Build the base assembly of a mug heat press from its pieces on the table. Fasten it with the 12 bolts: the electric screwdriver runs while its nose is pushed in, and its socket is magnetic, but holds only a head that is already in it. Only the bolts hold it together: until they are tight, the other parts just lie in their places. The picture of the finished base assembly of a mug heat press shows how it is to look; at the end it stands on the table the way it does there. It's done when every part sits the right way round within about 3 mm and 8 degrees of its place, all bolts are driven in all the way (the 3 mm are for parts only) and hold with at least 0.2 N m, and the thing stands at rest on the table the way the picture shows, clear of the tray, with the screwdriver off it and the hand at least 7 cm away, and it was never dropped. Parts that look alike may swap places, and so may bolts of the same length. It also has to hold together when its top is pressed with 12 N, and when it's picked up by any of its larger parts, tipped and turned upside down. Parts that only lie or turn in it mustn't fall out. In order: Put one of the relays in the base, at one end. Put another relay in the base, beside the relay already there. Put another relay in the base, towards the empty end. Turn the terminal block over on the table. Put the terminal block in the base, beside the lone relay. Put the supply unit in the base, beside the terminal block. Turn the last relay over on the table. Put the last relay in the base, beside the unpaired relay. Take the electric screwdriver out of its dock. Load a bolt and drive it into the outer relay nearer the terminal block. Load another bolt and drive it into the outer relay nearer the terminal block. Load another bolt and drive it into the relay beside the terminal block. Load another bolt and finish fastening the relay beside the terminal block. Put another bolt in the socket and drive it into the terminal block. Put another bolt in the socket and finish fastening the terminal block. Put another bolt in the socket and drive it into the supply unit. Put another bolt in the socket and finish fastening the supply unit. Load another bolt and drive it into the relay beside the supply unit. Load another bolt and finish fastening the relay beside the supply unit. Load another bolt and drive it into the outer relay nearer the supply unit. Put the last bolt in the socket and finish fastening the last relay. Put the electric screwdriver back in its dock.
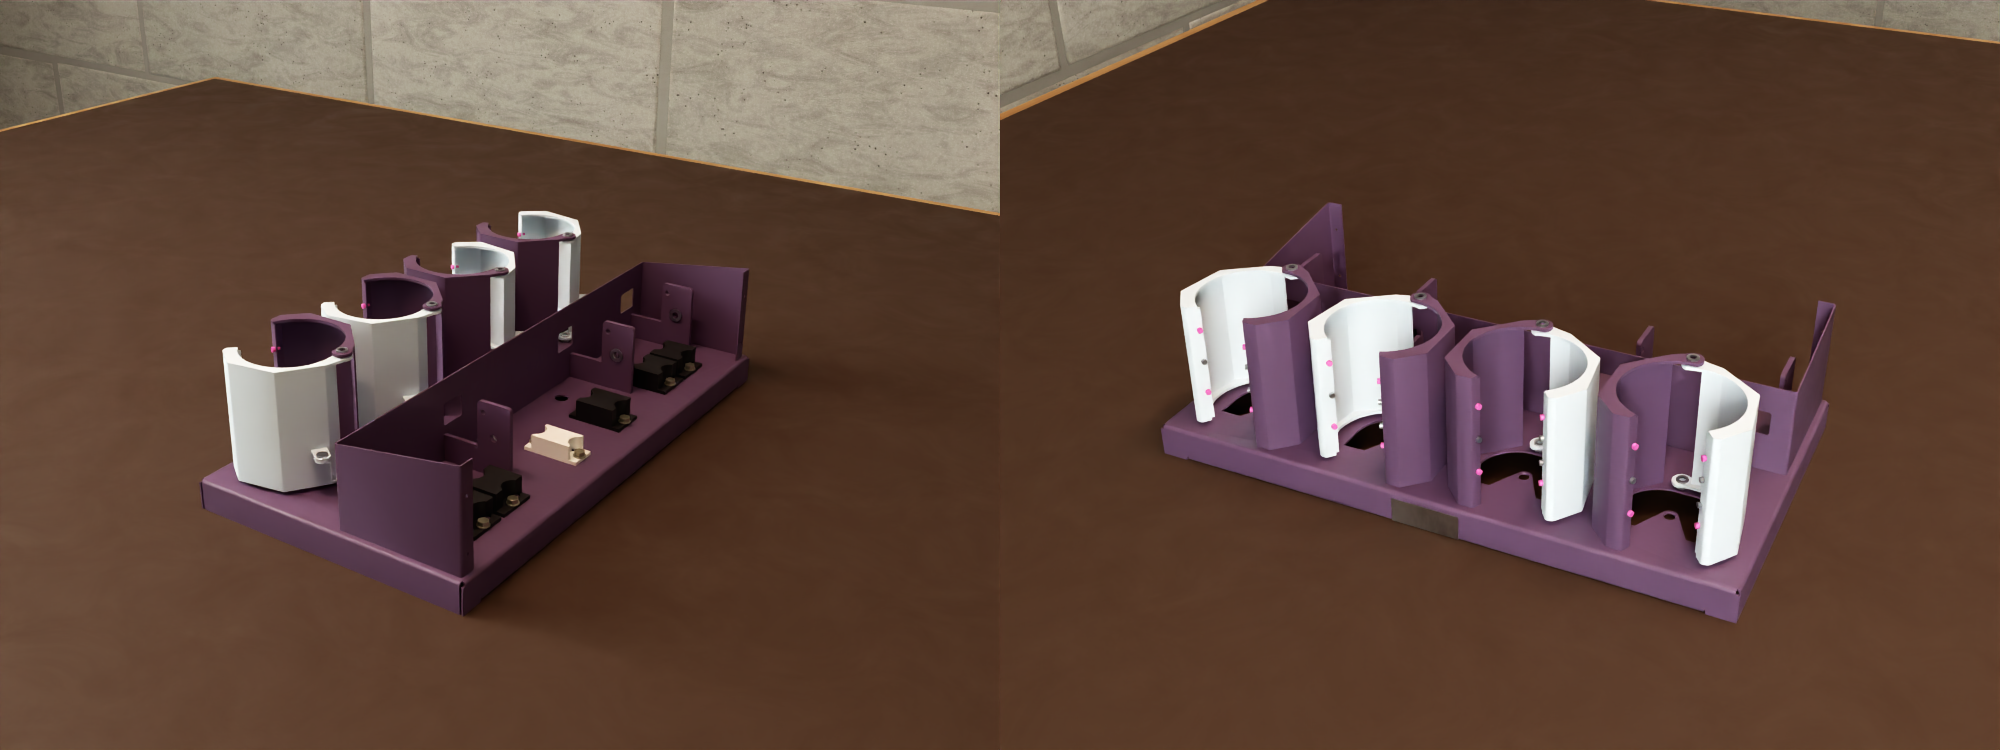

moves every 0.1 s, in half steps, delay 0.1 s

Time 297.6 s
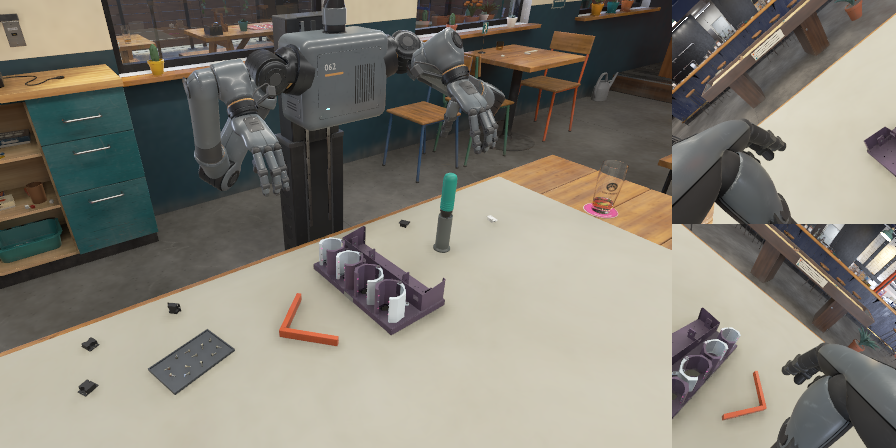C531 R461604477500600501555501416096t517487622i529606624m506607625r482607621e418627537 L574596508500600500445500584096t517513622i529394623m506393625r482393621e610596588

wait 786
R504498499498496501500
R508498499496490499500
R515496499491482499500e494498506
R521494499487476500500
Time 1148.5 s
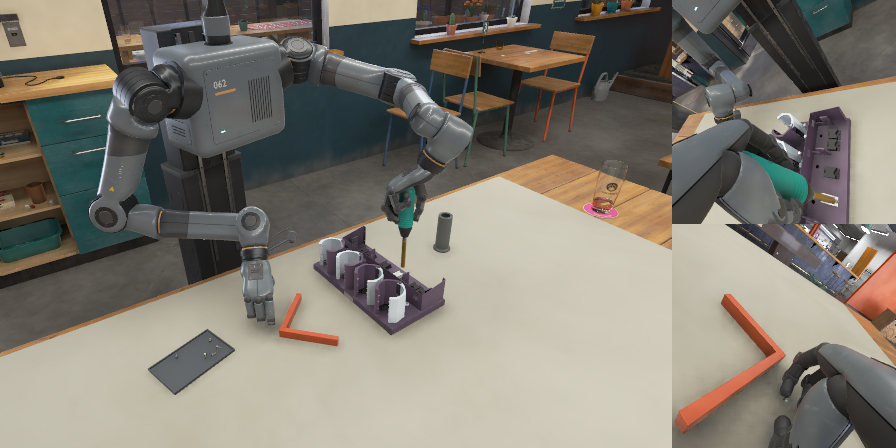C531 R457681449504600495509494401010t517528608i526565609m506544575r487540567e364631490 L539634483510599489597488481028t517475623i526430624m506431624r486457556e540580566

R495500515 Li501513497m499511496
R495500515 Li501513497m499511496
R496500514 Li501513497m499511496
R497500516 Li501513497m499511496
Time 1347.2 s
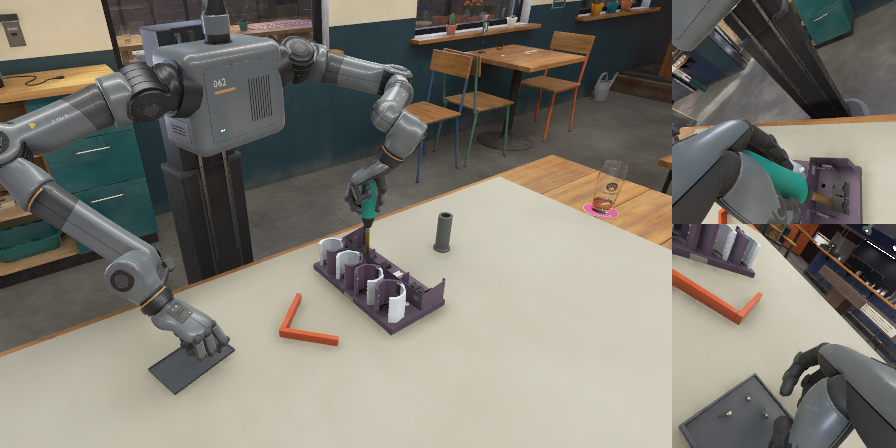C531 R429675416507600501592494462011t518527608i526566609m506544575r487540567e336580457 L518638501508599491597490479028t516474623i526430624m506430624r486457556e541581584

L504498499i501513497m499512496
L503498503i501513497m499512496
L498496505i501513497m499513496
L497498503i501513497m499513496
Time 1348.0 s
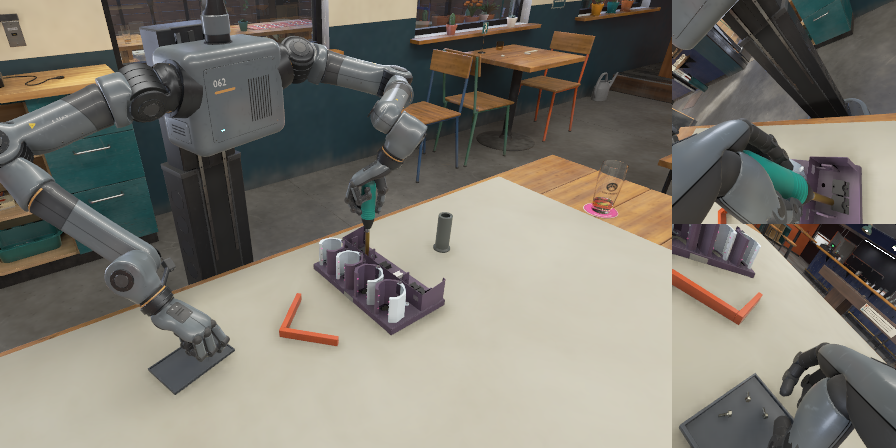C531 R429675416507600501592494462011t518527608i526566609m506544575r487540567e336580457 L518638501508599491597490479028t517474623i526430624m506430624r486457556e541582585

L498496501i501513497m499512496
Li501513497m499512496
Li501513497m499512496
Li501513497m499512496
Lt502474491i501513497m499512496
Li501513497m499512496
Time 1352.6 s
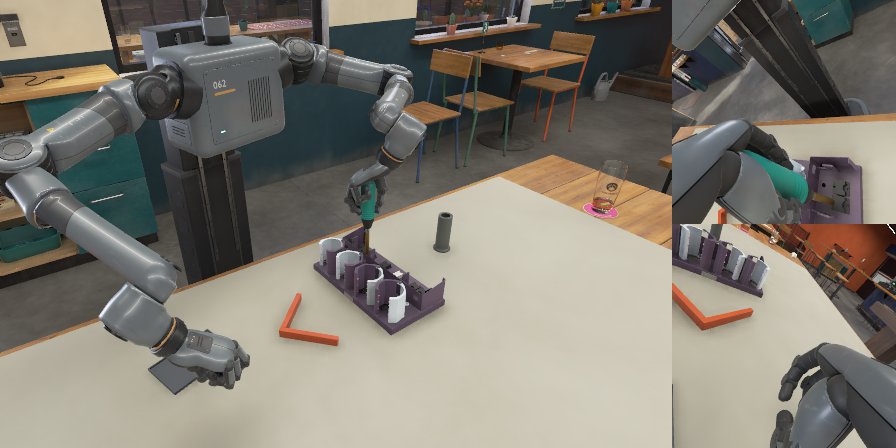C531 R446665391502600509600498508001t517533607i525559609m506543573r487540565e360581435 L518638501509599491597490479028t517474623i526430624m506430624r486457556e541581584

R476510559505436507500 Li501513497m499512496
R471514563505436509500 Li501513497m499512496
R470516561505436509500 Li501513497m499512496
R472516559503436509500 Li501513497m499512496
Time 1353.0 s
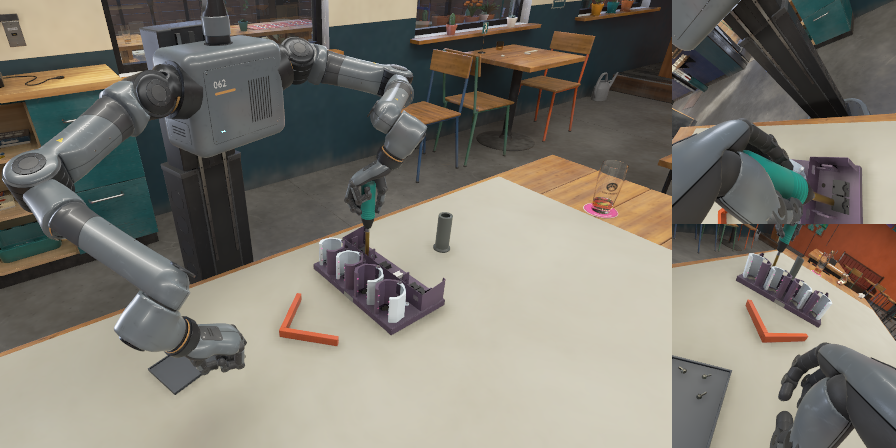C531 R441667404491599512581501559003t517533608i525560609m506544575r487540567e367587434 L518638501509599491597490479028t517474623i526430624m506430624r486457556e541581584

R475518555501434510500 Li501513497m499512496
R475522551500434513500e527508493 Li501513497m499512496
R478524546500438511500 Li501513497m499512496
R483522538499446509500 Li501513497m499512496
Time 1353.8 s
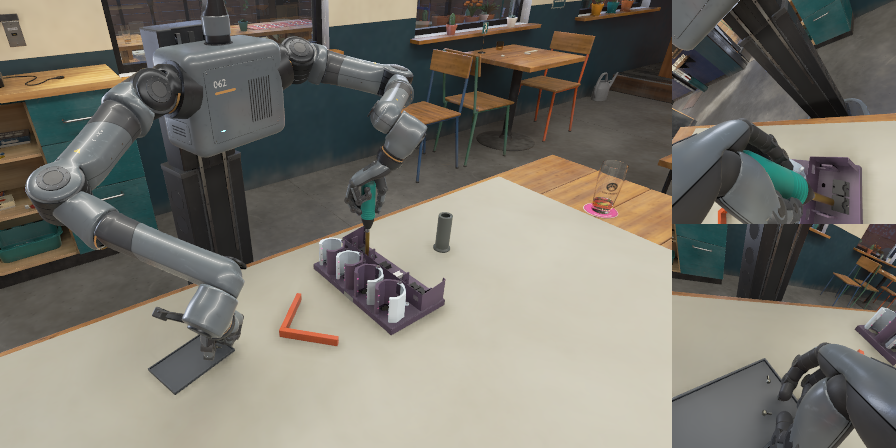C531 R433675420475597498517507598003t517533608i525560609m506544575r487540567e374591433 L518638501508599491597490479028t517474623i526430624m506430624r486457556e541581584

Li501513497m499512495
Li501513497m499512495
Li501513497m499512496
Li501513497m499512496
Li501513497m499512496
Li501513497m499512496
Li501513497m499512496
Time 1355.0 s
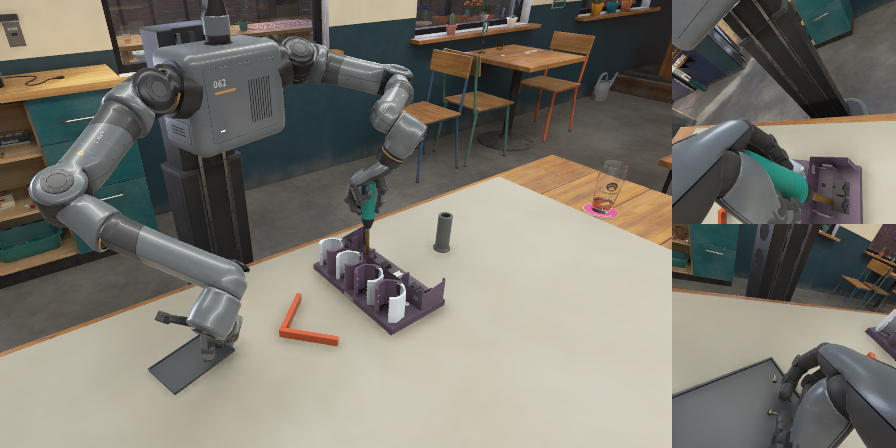C531 R431679420474597497513506599003t517533608i525560609m506544575r487540567e375593433 L518638501508599491597490479028t517474623i526430624m506430624r486457556e541581584

R498514501 Li501513497m499512495
R500510500 Li501513497m499512496
Li501513497m499512496
R500504500 Li501513497m499512496
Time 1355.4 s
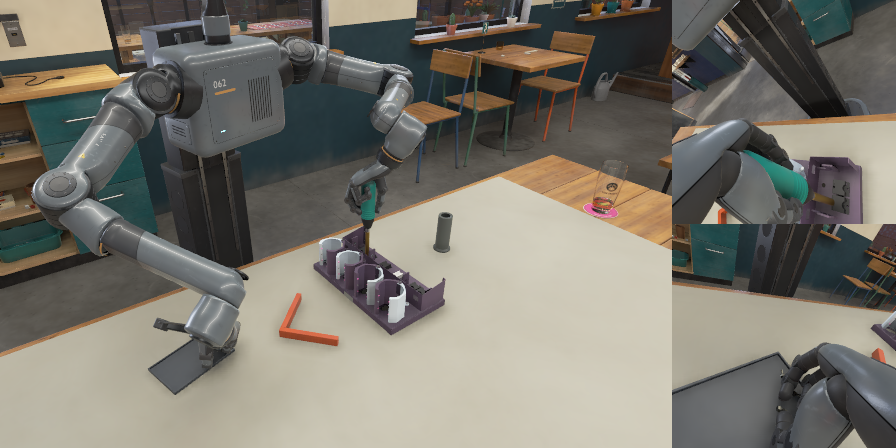C531 R431681420474597497513506599002t517533607i525560609m506544575r487540567e375594433 L518638501509599491597490479028t517474623i526430624m506430624r486457556e541581584

Rt500501500i500499500 Li501513497m499512496
Rt500505500i500496500 Li501513497m499512496
Li501513497m499512496
Ri500496501 Li501513497m499512496
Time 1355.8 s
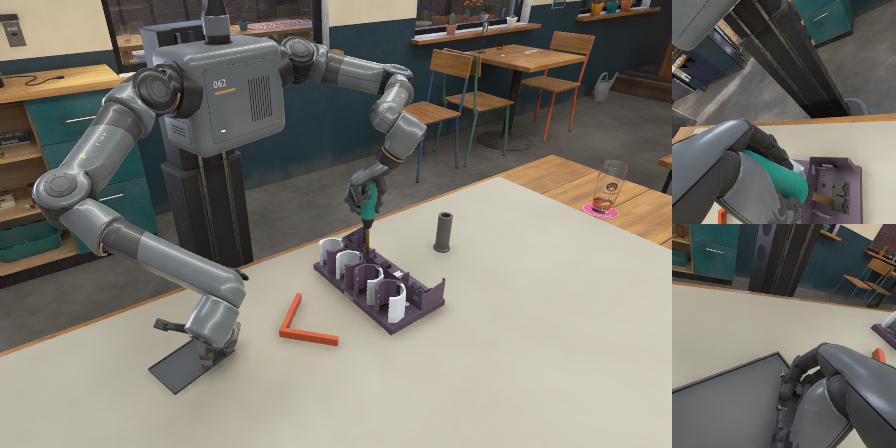C531 R431682420474597497513506599000t517535607i525557608m506544575r487540567e375594433 L518638501508599491597490479028t517474623i526430624m506430624r486457556e541581584

Rt500502501i500496501 Li501513497m499513496
Rt500502501i500496501 Li501513497m499513496
Rt500502501i500496501 Li501513497m499513495
Rt500503500i500497500 Li501513497m499512495
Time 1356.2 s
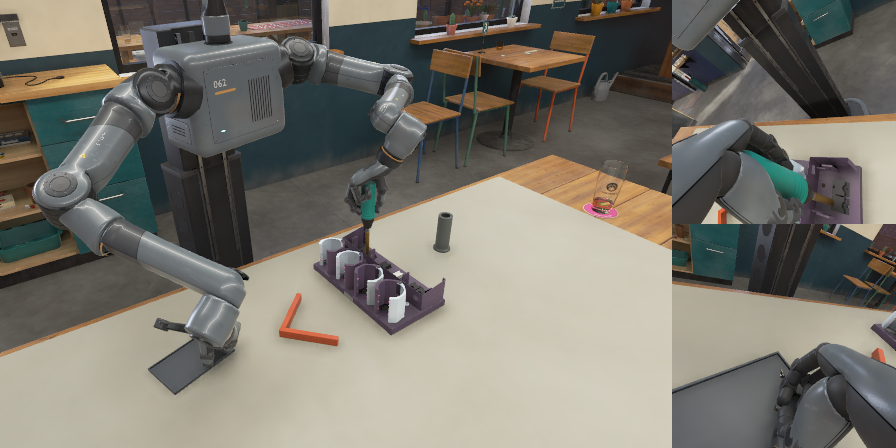C531 R431681420474597497513507599000t518538607i524553609m506544575r487540567e375594433 L518638501508599491597490479028t517474623i526430624m506430624r486457556e541581584

Rt500503500 Li501513497m499512495
Rt500500499i500498499m500500499 Li501513497m499512496
Rt500501499i500498498m500500497r500500497 Li501513497m499512496
Rt500502499i500497498 Li501513497m499512496
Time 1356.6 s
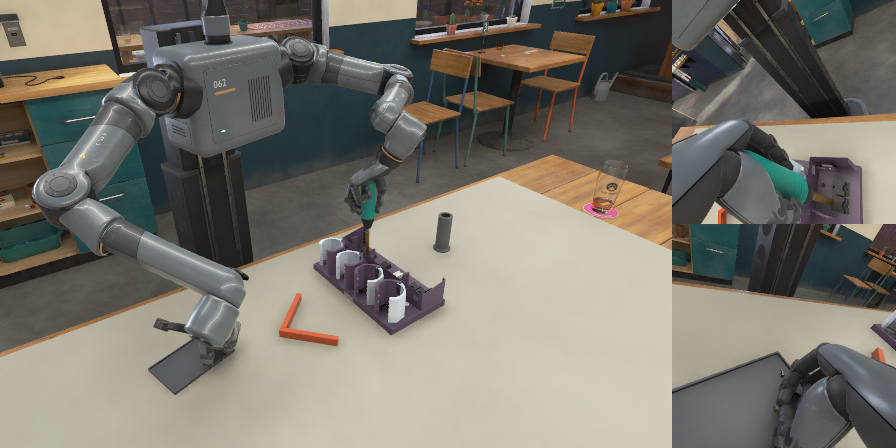C531 R431681420474597497513507599000t518539607i524551609m506544575r487540567e375594433 L518638501508599491597490479028t517474623i526430624m506430624r486457556e541581584

Rm500500497r500500497 Li501513497m499512496
Rt500502500m500500497r500500497 Li501513497m499512496
R500500500m500500497r500500497 Li501513497m499512496
R500496500m500500497 Li501513497m499512495
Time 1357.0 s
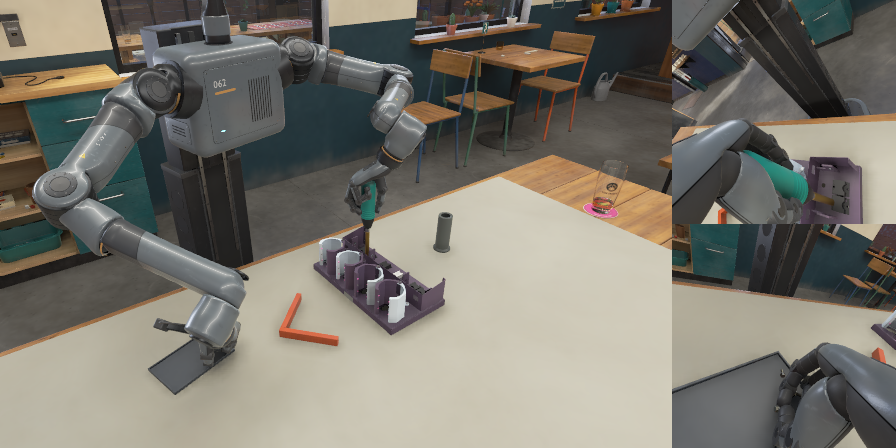C531 R431682420474597497513507599000t517539607i524551608m506544571r487541562e375594433 L518638501508599491597490479028t517474623i526430624m506430624r486457556e541581584

R500494500r500501498 Li501513497m499512495
R500488500 Li501513497m499512496
R500484500m500500499 Li501513497m499512496
R500484500 Li501513497m499512496
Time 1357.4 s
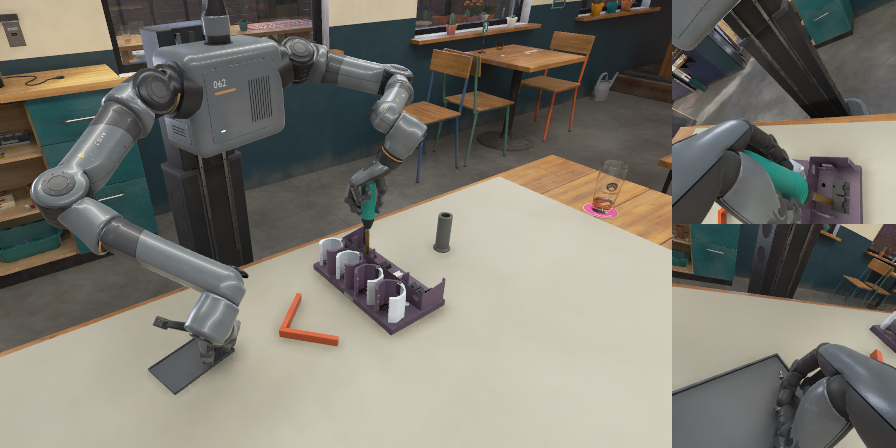C531 R431679420474597497513507599000t517539607i524551609m506544568r487541560e375593433 L518638501508599491597490479028t517474623i526430624m506430624r486457556e541581584

R498488501 Li501513497m499512496
R498492501 Li501513497m499512496
Li501513497m499512496
Rt501502499 Li501513497m499513496
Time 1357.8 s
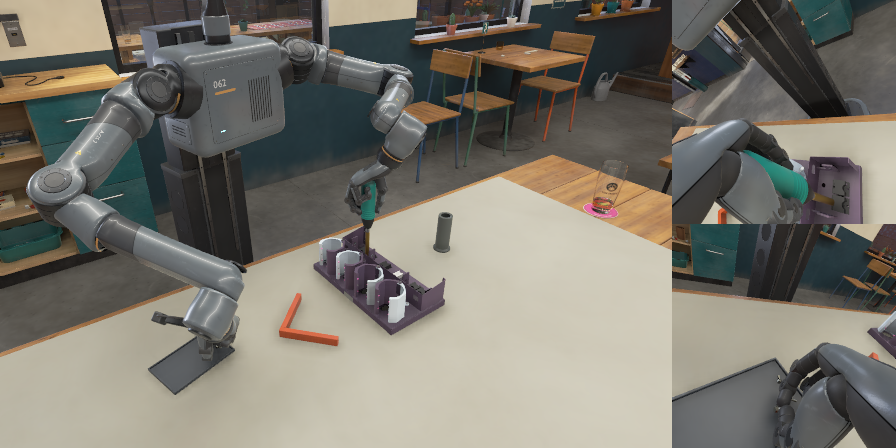C531 R431678420474597497513507599000t517539607i524551609m506544568r487542560e374592433 L518638501508599491597490479028t517474623i526430624m506430624r486457556e541581584

Li501513497m499513496
Li501513497m499513495
Li501513497m499512495
Li501513497m499512495
Li501513497m499512496
Li501513497m499512496
Li501513497m499512496
Li501513497m499512496
Li501513497m499512496
Li501513497m499512496
Li501513497m499512495
Li501513497m499513495
Li501513497m499512496
Li501513497m499512496
Li501513497m499512496
Li501513497m499512496
Li501513497m499512496
Li501513497m499512495
Li501513497m499513495
Li501513497m499513496
Li501513497m499512496
Li501513497m499512496
Li501513497m499513495
Li501513497m499513495
Li501513497m499513495
Li501513497m499512496
Li501513497m499512496
Li501513497m499512496
Li501513497m499512495
Li501513497m499513495
R501498502498502501500 Li501513497m499513496
R504494501499506503500 L500500500i501513497m499512496
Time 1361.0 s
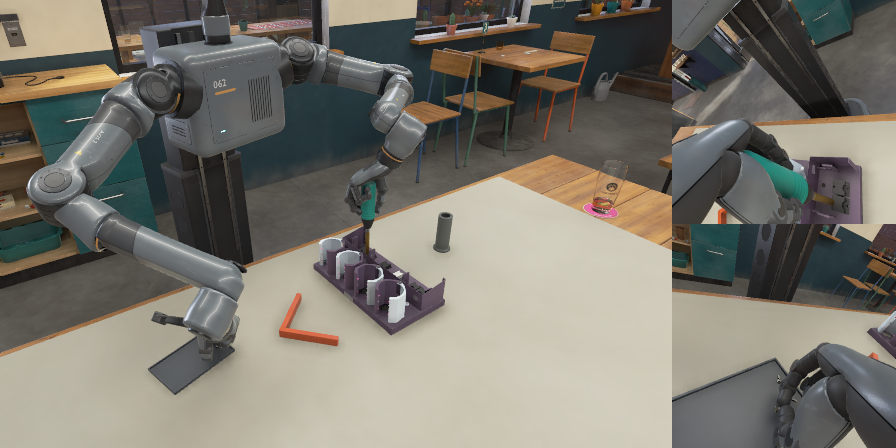C531 R431678420474597497513506599000t517539607i524551609m506544568r487542560e374592433 L518638501508599491597490479028t517474623i526430624m506431624r486457556e541581584

R506490500498512505500 L500502500i501513497m499512496
R515484499495520510500 L500504500i501513497m499513495
R522480497495528515500 L500506500i501513497m499513495
R530478496496536518500 L500510500i501513497m499512496
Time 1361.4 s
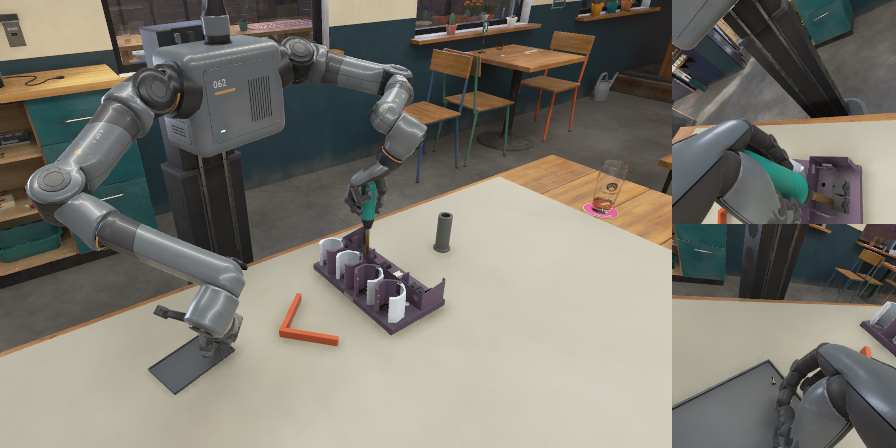C531 R432675420470595497522510597000t517539607i524551609m506544568r487542560e374591433 L518638501508599491597490479028t517474623i526430624m506431624r486457556e541581584

R537476496496542520500 L500512500i501513497m499512496
R542478494497544522500 L501512502i501513497m499512496
R544482493500542523500 Li501513497m499512496
R545484495502542523500 Li501513497m499512496
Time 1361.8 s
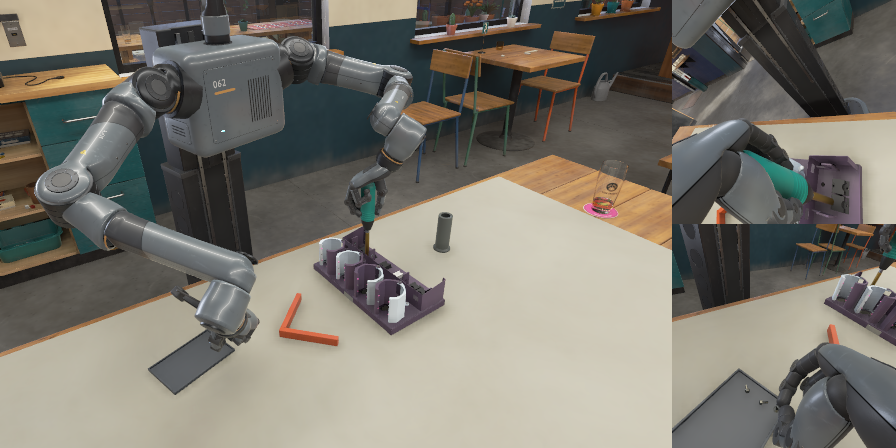C531 R441670419454589508551519584000t517539607i524551609m506544568r487542560e382593431 L518640501509599491597490479028t517474623i526430624m506431624r486457556e541582584

R545484497502544523500e538500493 Li501513497m499512496
R543486496503544522500t502502499 L500508500i501513497m499512496
R543486496505542521500 Li501513497m499512496
R544488498509542520500 Li501513497m499512496
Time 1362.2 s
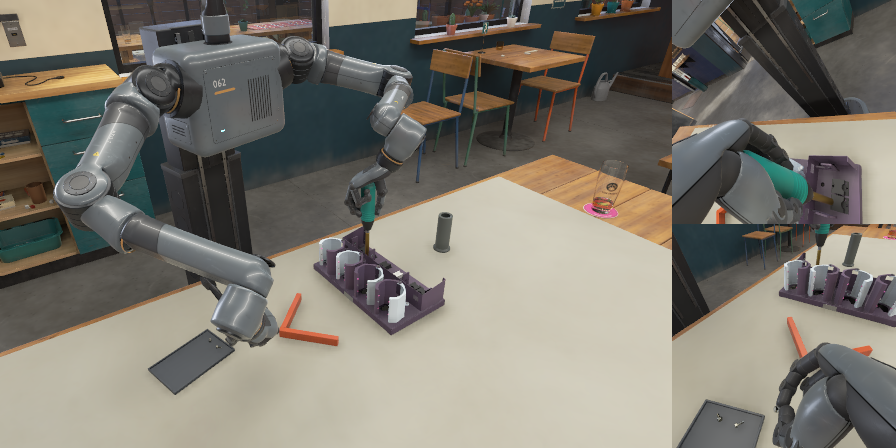C531 R449667419446581524569527567000t517539607i524551609m506544568r487542560e388593430 L518640501509599491597490479028t517474623i526430624m506431624r486457556e541582584

R544488498511542519500t501502499 L501508502i501513497m499512496
R542490500511544519500 Li501513497m499512496
R541490503513544519500 Li501513497m499512496
R540488505514544516500 L500508500i501513497m499512496
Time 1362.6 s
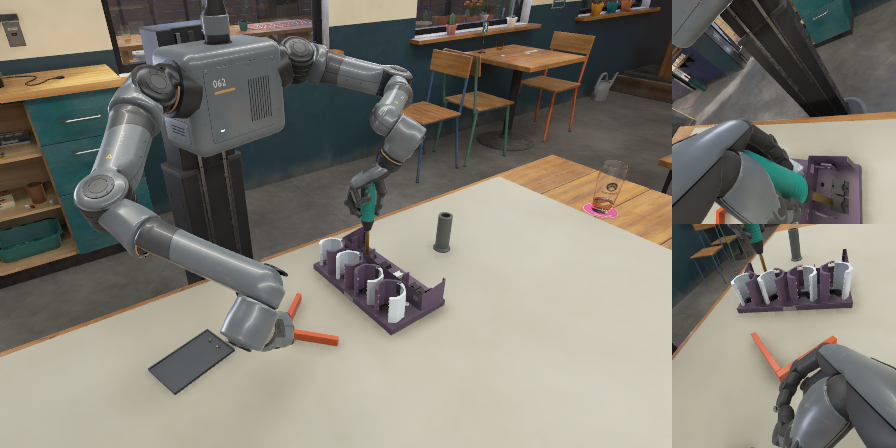C531 R459663419447568551584535541000t518539607i524551609m506544568r487542560e397595430 L518640501509599491597490479028t517474623i526430624m506431624r486457556e541582584

R541488507516542516500 Li501513497m499512496
R537488510518542515500 L500510500i501513497m499512496
R534488513519544512500 Li501513497m499512496
R534490518520544510500e479504501 Li501513497m499512496
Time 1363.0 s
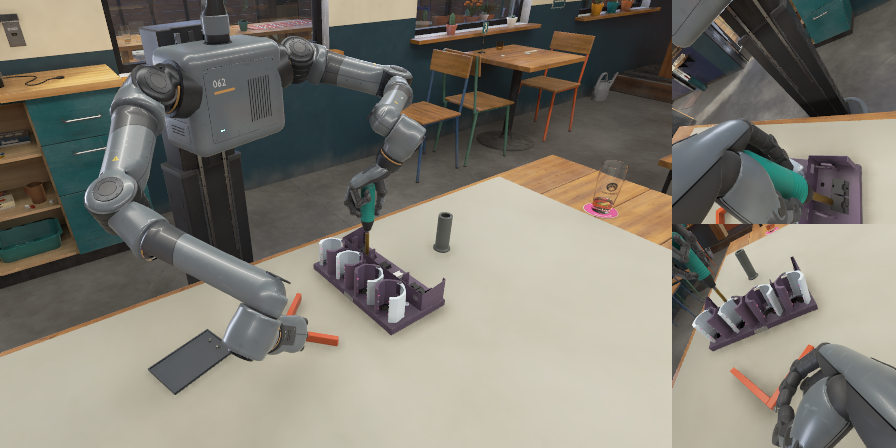C531 R467660422457555572589541521000t518539607i524551609m506544568r487542560e399596431 L518640501509599491597490479028t517474623i526430624m506431624r486457556e541582584

R531492521520544510500 Li501513497m499512496
R527492522522544507500 Li501513497m499512496
R524492527523544505500 L503510501i501513497m499512496
R521492531522544503500 Li501513497m499512496
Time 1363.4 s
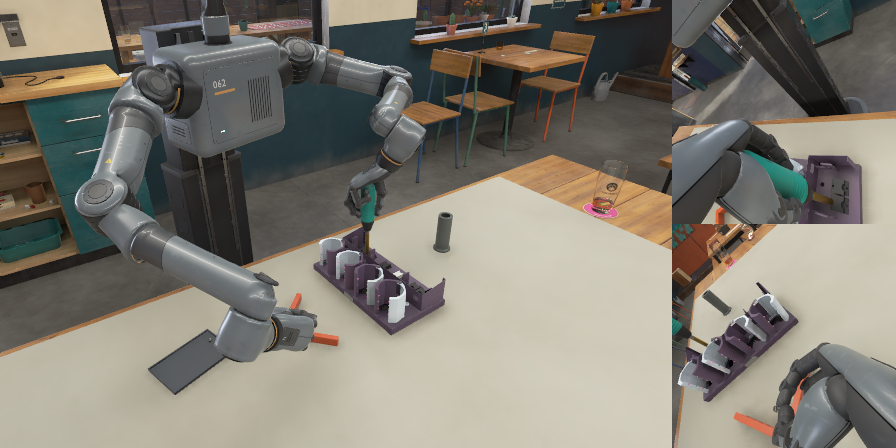C531 R475658427481540589589546498000t518539607i524551609m506544568r487542560e393598432 L518640501509599491597490479028t517474623i526430624m506431624r486457556e541582584

R519492536524544502500 Lt504474492i501513497m499512496
R513494538523544500500 Li501513497m499512496
R512496540523544498500e434502519 Li501513497m499512496
R508496542524544496500 Li501513497m499512496
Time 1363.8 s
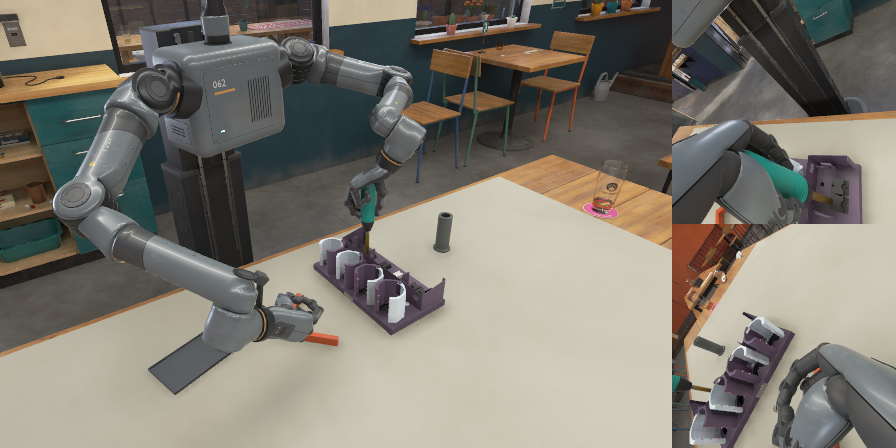C531 R480655434511524596584550478000t518539607i524551609m506544568r487542560e381600435 L518640501509599491597490479028t518474623i526430624m506431624r486457556e541582584

R506498542523544494500 Lt503474491i501513497m499512496
R503502545523544492500 L501510502i501513497m499512496
R503504545520542491500 Li501513497m499512496
R502506542518536490500 Li501513497m499512496
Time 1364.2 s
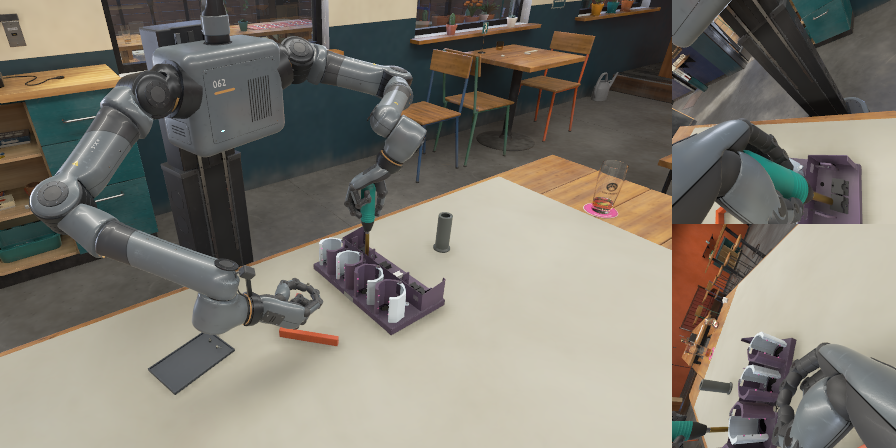C531 R482654443543507590576552460000t518539607i524551609m506544568r487542560e367601441 L518640501508599490597490479028t518474623i526430624m506431624r486457556e541582584

R503506533514530491500 Li501513497m499512496
R502508523511522494500 Li501513497m499512496
R502506512507514495500 Lt500474492i501513497m499511496
L501508502502500499500t496474491i500514496m499510496
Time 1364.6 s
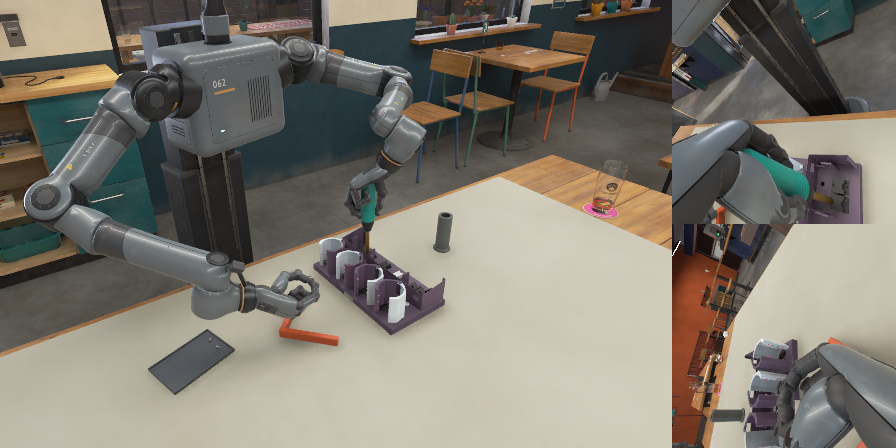C531 R483655450563494578568552449000t518539607i524551609m506544568r487542560e359605448 L518640501509599490597490480027t523474623i526429625m506432624r486457556e541582584

L501508502i501514497m499511496
Li501513497m499512496
Li501513497m499512496
Li501513497m499512496
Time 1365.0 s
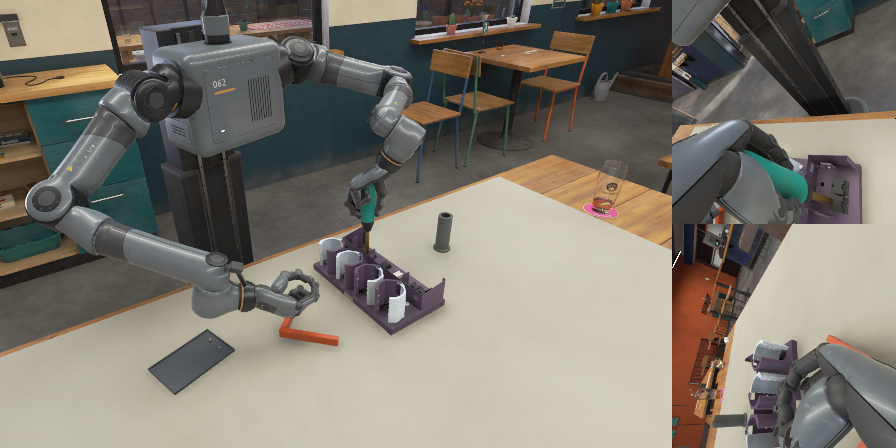C531 R484655451565493576568552448000t518539607i524551609m506544568r487542560e359607450 L518641501509599491597490480028t517475623i526430624m506431624r486457556e541582584

R500500500 L501504502i501513497m499512496
L501498502i501513497m499512496
L500494500i501512497m499512496
L502486499i501512497m499512496
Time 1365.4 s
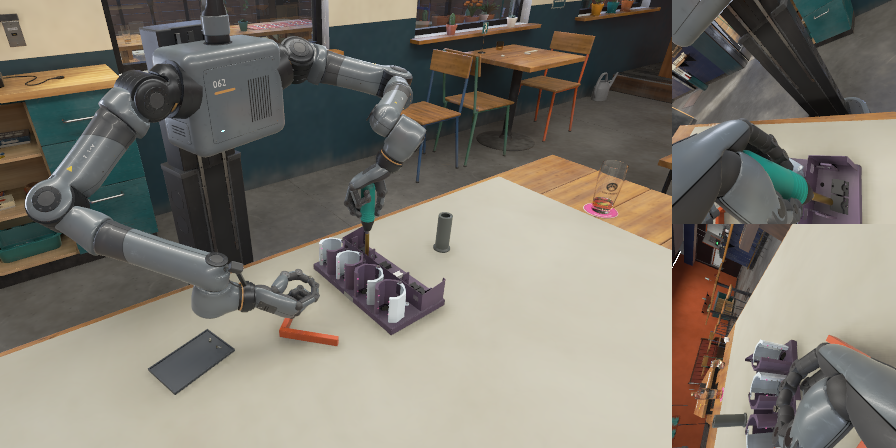C531 R484655451564493576568552448000t518539607i524551609m506544568r487542560e359606450 L518640501509599491597489480028t517475623i526430624m506431624r486457556e541582584

L500478500i501513497m499512496
L500470500i501513497m499512495
L498470501i501513497m499512495
L498476501i501513497m499512495
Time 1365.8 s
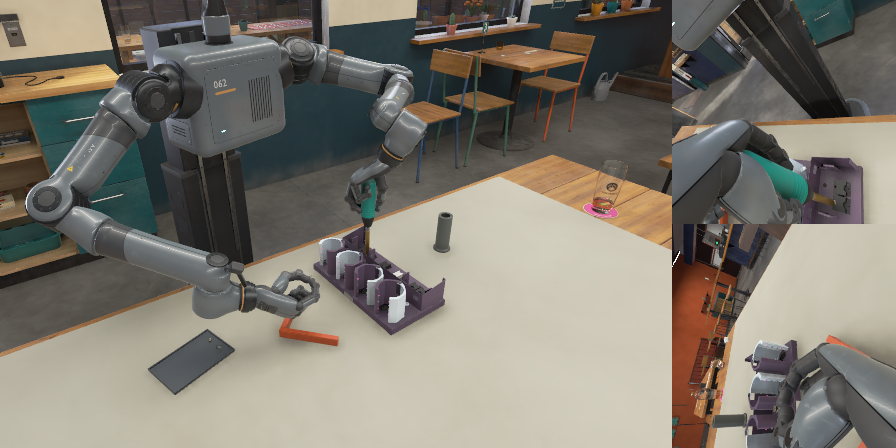C531 R484655451564493576568552448000t518539607i524551609m506544568r487542560e359606450 L518636501509599491597490480028t516475623i526430624m506431624r486457556e541580584

L498484501t503474492i501513497m499512496
L500490500i501513497m499512496
Ri500498499 Li501513497m499512496
Li501512497m499512496
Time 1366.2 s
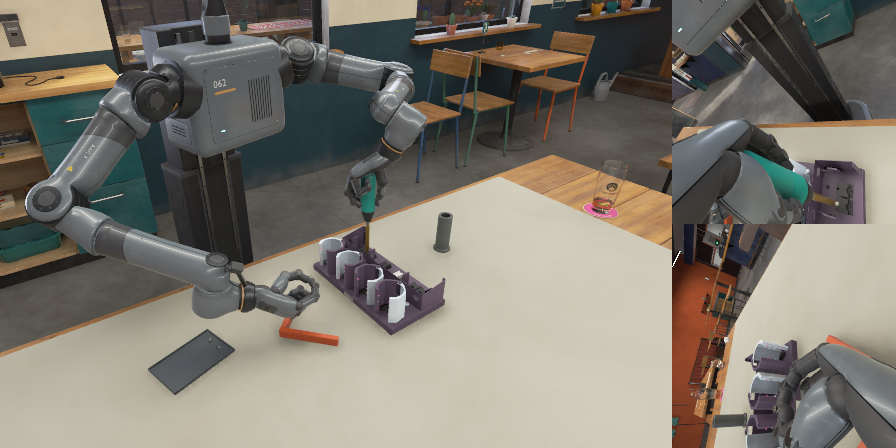C531 R484656451564493576568552448000t518539607i524551609m506544568r487542560e359606450 L518633501509599491597490480028t516475623i526430624m506431624r486457556e541579585

Li501512497m499512496
Li501513497m499512495
Li501513497m499512495
Li501513497m499512496
Li501512497m499512496
Li501512497m499512496
Li501513497m499512496
Lt504474491i501513497m499512496
Li501513497m499512496
Li501513497m499512496
Li501513497m499512496
